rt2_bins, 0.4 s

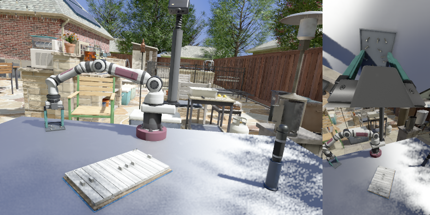R -11 -554 15, -1 0 -100, 56 -83 0, 69. Camera 1064 57 396, -98 -1 -21, -3 100 7

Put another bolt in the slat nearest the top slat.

0 128 128 135 128 128 128 0
